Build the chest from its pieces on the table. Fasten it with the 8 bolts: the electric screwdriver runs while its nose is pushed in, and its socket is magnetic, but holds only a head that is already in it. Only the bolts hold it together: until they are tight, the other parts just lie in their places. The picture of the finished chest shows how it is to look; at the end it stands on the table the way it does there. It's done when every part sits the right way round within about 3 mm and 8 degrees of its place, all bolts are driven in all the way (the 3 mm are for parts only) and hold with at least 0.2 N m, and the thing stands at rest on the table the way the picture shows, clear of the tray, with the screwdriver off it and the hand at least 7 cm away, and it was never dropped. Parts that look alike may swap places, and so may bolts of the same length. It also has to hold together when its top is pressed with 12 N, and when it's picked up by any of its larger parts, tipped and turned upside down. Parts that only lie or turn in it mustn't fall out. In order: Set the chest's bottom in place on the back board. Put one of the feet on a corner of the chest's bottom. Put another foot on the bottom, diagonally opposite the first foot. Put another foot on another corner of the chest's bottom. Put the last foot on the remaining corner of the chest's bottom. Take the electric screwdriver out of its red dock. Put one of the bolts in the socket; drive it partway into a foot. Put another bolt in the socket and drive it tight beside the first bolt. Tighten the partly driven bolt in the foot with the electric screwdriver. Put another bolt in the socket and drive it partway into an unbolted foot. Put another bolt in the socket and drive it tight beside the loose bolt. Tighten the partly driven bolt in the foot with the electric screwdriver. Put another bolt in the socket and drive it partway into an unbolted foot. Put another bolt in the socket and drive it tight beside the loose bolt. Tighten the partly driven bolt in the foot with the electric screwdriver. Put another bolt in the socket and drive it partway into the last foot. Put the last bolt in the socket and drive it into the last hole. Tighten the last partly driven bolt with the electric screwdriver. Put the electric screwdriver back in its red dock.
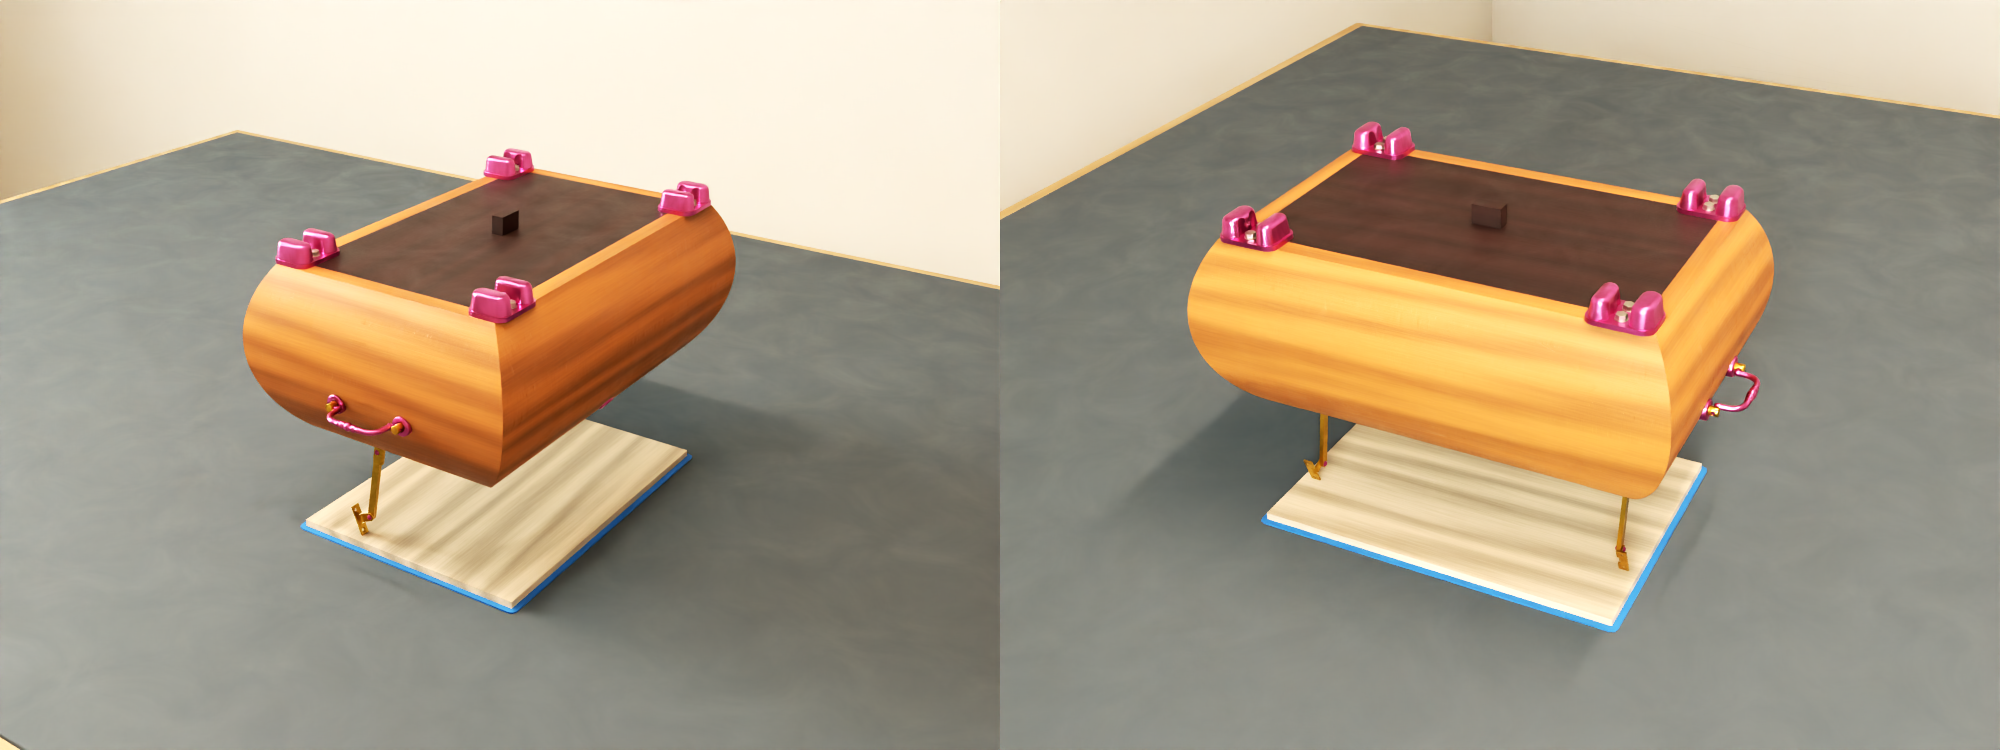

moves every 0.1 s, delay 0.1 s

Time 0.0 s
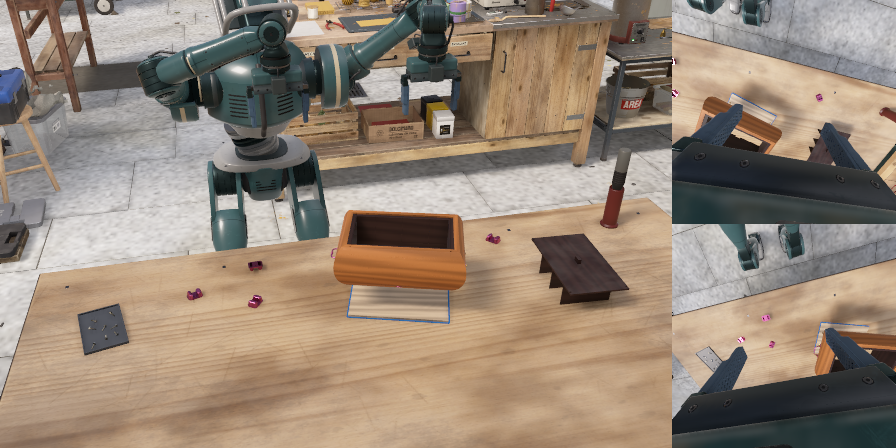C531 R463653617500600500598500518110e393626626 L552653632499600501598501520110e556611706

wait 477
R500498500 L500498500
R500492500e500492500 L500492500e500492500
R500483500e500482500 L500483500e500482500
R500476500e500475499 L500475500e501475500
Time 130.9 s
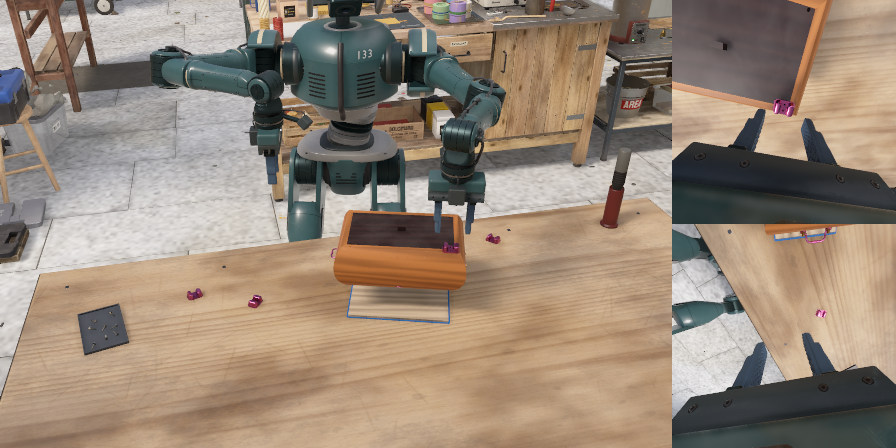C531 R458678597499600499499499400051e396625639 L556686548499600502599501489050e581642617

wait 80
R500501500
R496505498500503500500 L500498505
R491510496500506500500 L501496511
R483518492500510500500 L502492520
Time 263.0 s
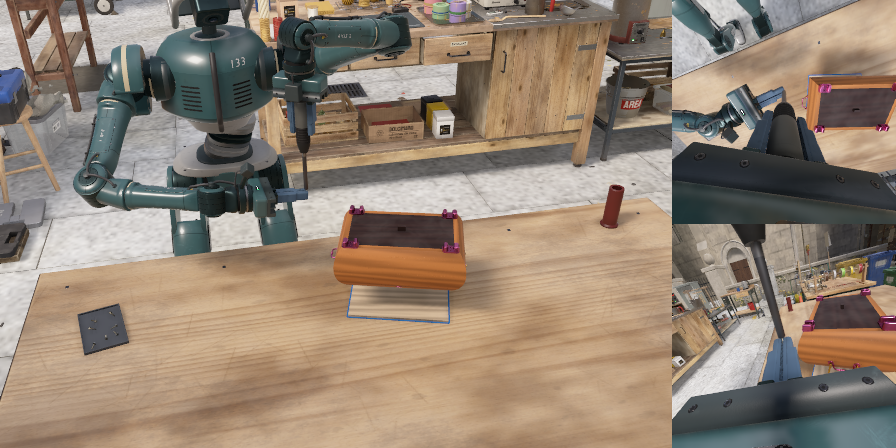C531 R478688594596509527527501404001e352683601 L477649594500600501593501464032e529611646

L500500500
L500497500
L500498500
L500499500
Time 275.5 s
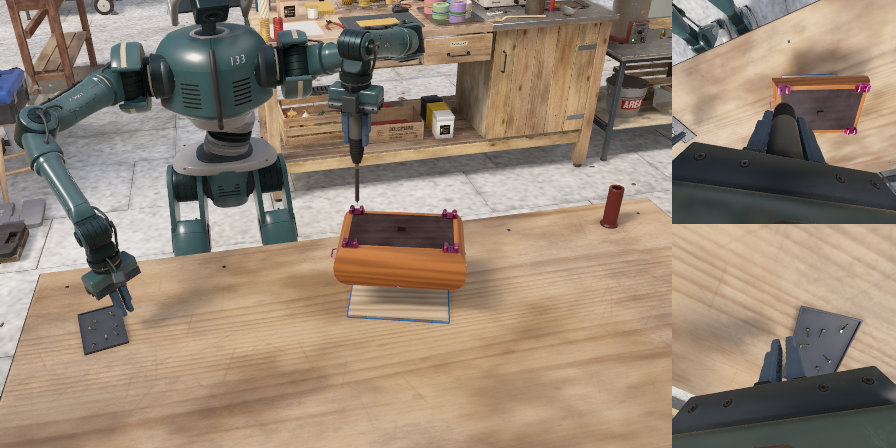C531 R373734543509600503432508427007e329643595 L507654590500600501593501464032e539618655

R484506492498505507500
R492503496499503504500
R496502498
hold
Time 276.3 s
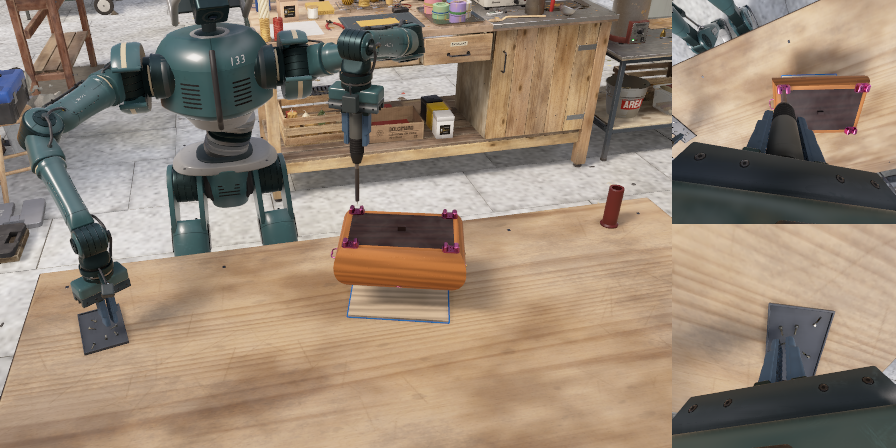C531 R367737540499600500427499431007e331644594 L507654590499600501593501464032e539618655

hold
hold
hold
hold
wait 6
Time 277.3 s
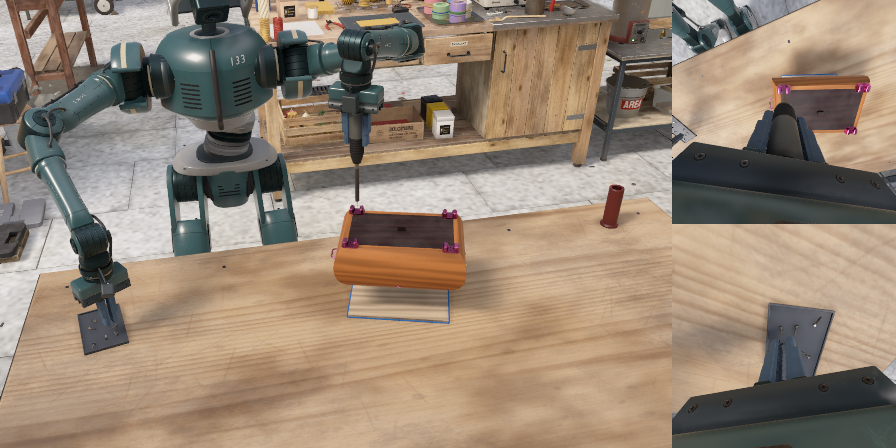C531 R367737540499600500427499431007e331644594 L507654590499600501593501464032e539618655

hold
hold
hold
hold
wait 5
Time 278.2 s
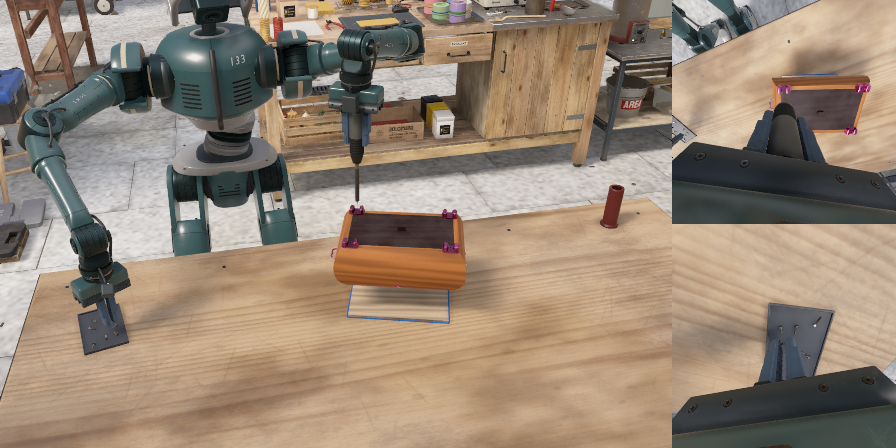C531 R367737540499600500427499431007e331644594 L507654590499600501593501464032e539618655

hold
hold
hold
hold
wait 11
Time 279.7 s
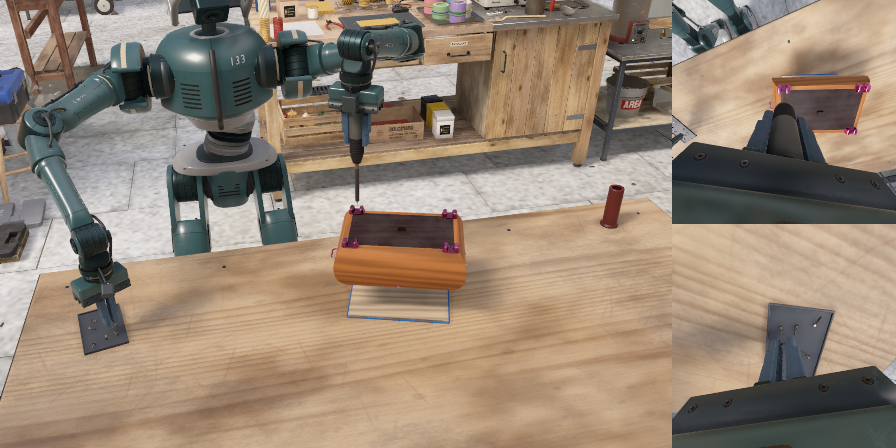C531 R367737540499600500427499431007e331644594 L507654590499600501593501464032e539618655

hold
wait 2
L500500501
L500502502
L500504503
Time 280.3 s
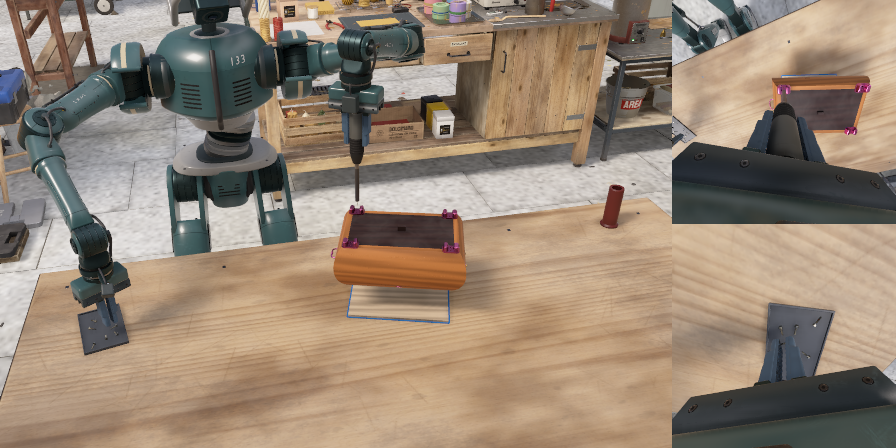C531 R367737540499600500427499431007e331644594 L507654590499600501593501464032e539618655

L499504503
L499504502
L499504500
L500503500
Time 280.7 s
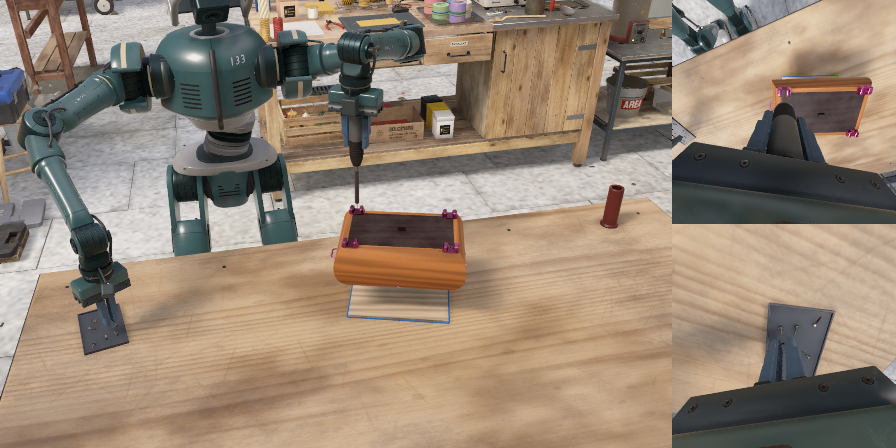C531 R367737540499600500427499431007e331644594 L507656591500600501593501464032e539619656

L500501500
hold
L500500500
hold
hold
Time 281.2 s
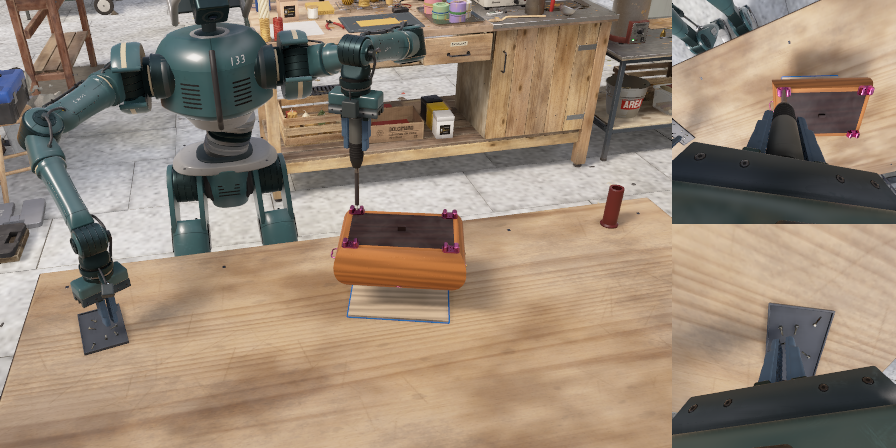C531 R367737540499600500427499431007e331644594 L507657591499600501593501464032e539619656

hold
L499500500
hold
L500501500
L500501500
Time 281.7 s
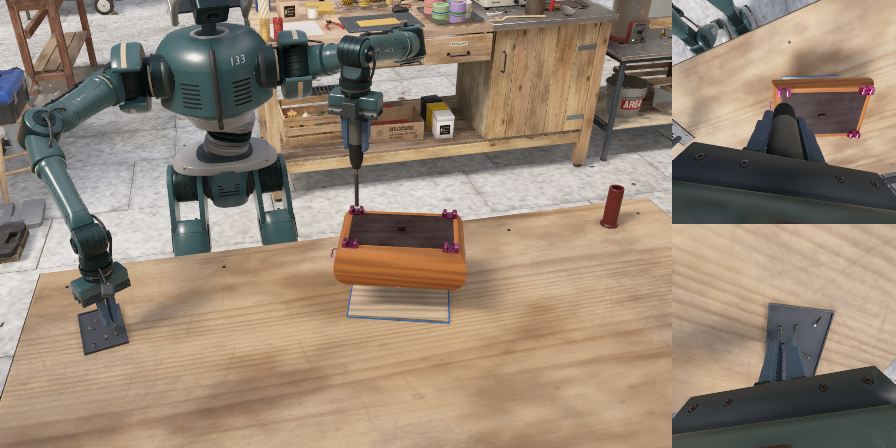C531 R367737540499600500427499431007e331644594 L506657590500600501593501464032e540619656

L500502501
hold
hold
hold
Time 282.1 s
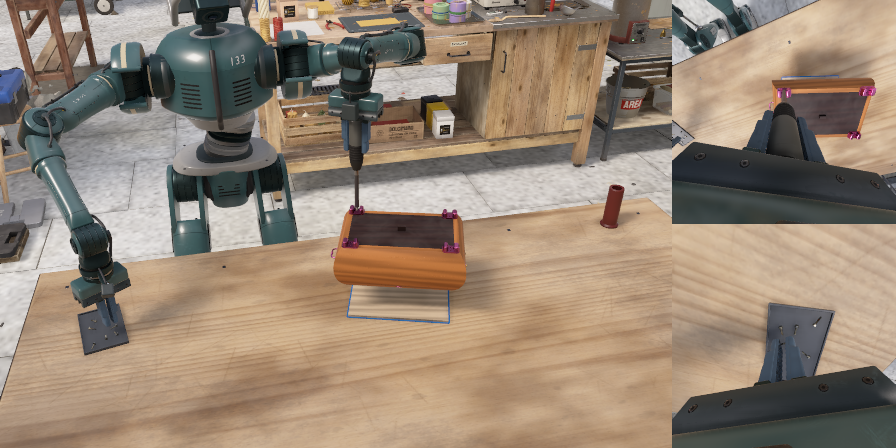C531 R367737540499600500427499431007e331644594 L507658591499600501593501464032e540620656

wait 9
L500500500
hold
L500501500
hold
hold
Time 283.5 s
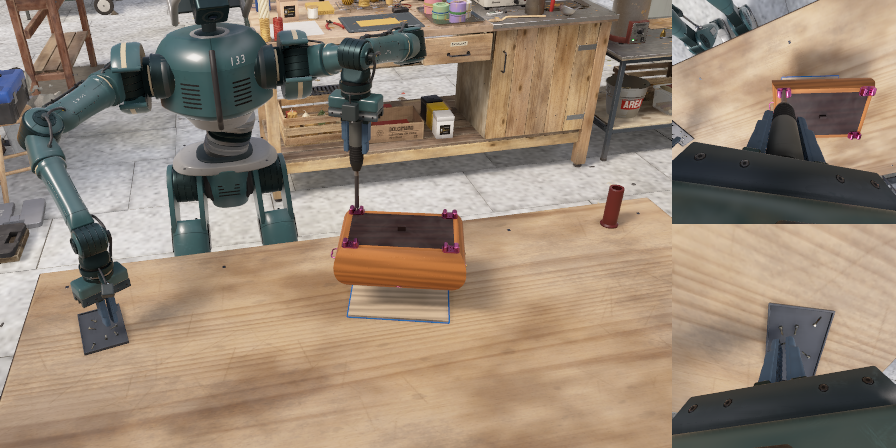C531 R367737540499600500427499431007e331644594 L507659591499600501593501464032e540620656

L501499501
hold
L500499501
L499500500
L498500500
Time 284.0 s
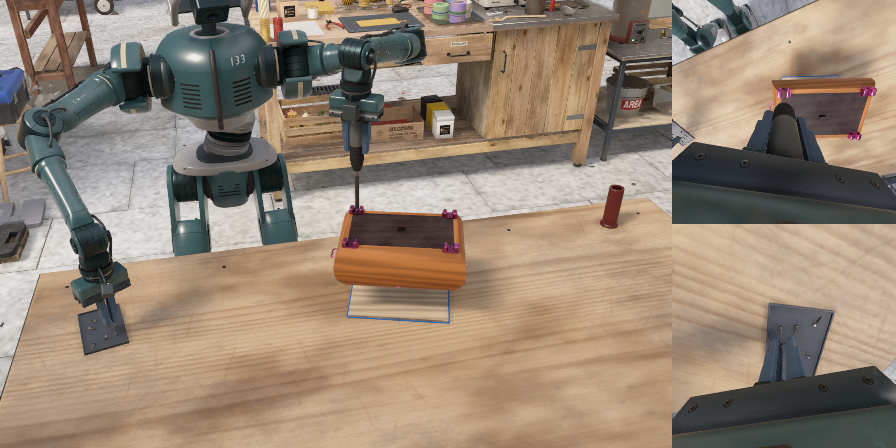C531 R367737540499600500427499431007e331644594 L507659591499600501593501464032e540620657

hold
L499500500
L500500499
hold
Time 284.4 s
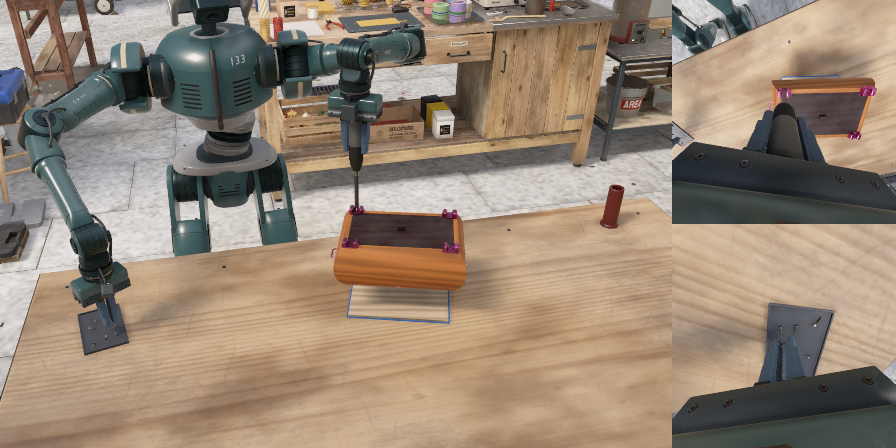C531 R367737540499600500427499431007e331644594 L506659591500600501593500464032e540620656

L500500499
L500500499
L501500500
hold
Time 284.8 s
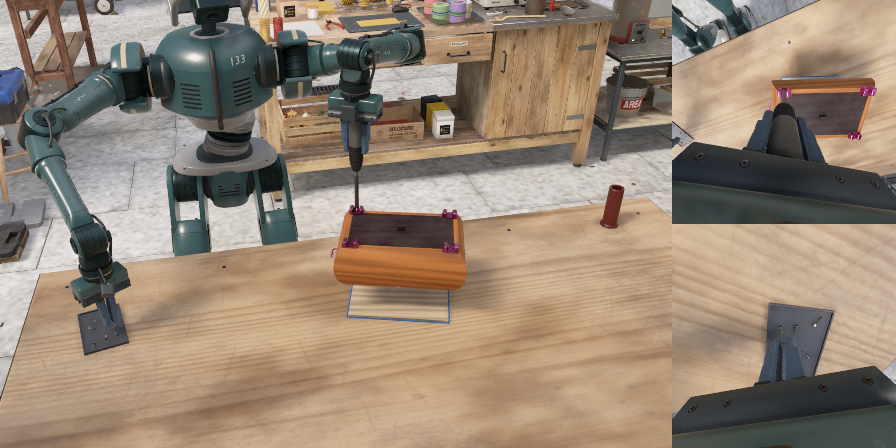C531 R367737540499600500427499431007e331644594 L506659590500600502593501464032e540620656

L500501501
hold
hold
hold
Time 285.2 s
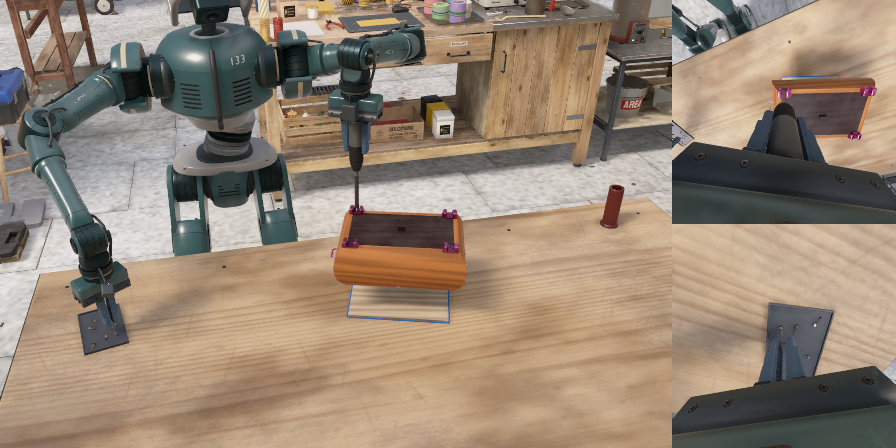C531 R367737540499600500427499431007e331644594 L506659591500600501593501464032e540620656

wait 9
L500503500
L500504500
L501505500
L501505500
L501505501
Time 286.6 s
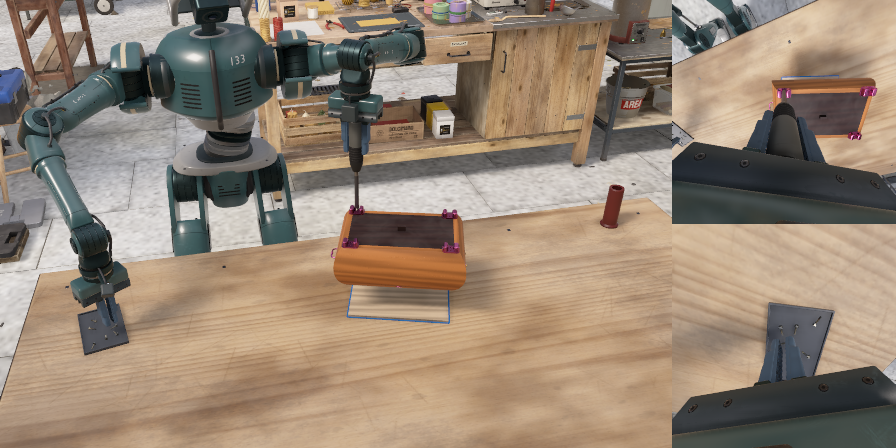C531 R367737540499600500427499431007e331644594 L506659591500600501593501464032e540620657

hold
L500505501
L500506500
hold
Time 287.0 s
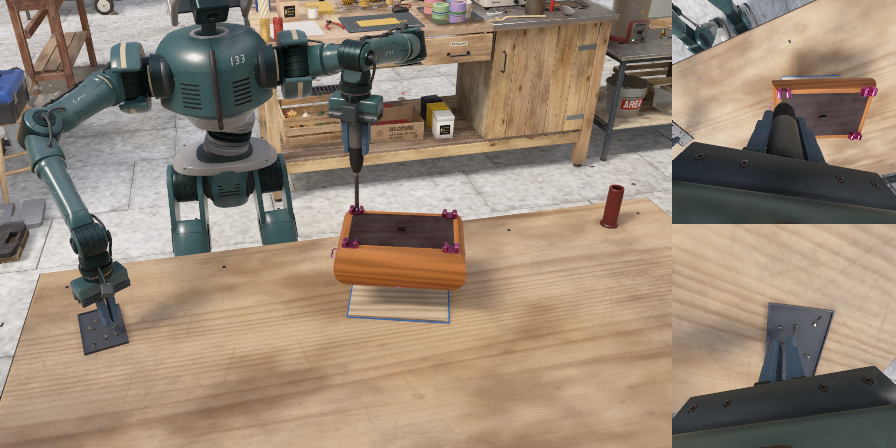C531 R367737540499600500427499431007e331644594 L507660591500600500593501464032e540621657

hold
L501506499
hold
L501506500
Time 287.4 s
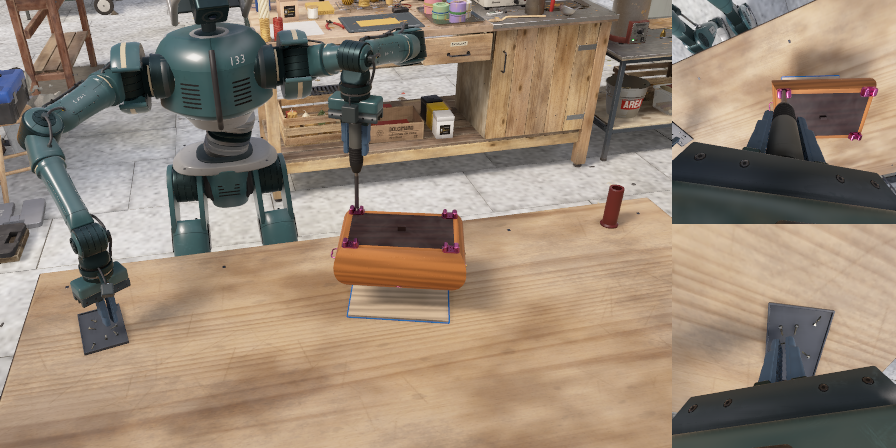C531 R367737540499600500427499431007e331644594 L506660591500600500593501464032e540621657

hold
hold
hold
hold
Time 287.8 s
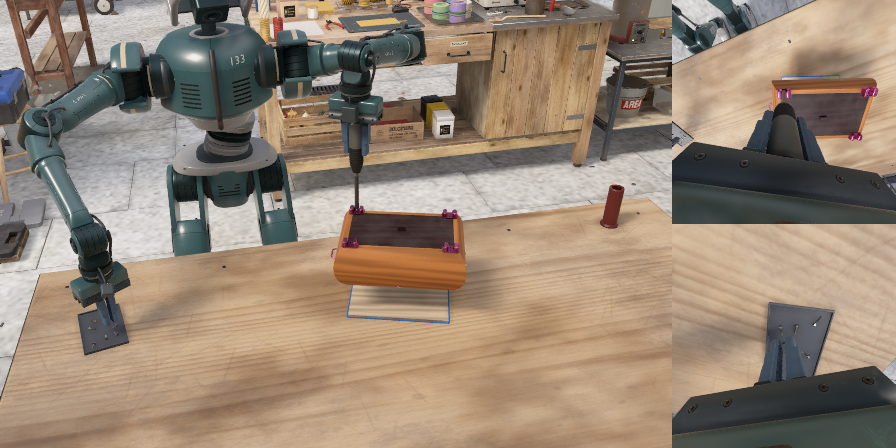C531 R367737540499600500427499431007e331644594 L507660591499600500593501464032e540621657

hold
hold
hold
Le503540488
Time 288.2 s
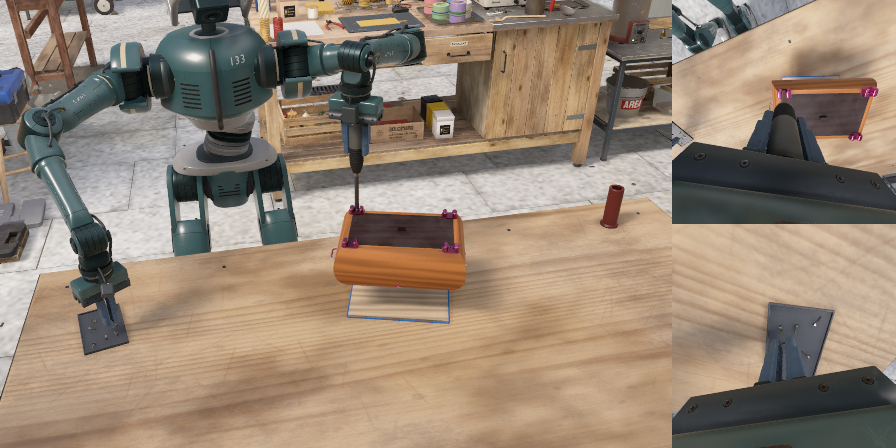C531 R367737540499600500427499431007e331644594 L507660591499600500593501464032e540621657

hold
L502507500
L501503500
L500498500e499496501
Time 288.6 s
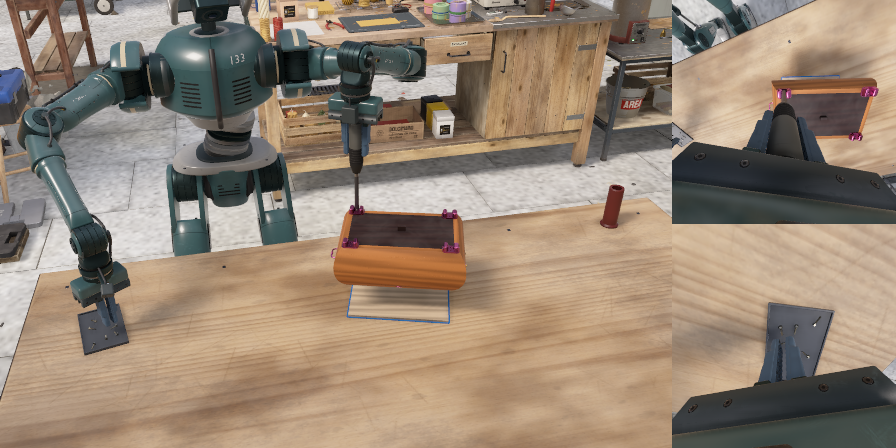C531 R367737540499600500427499431007e332644594 L507660591499600501593501464032e541631654

L499493500e498490501
L499489500
L499485500
L499485499e498489498
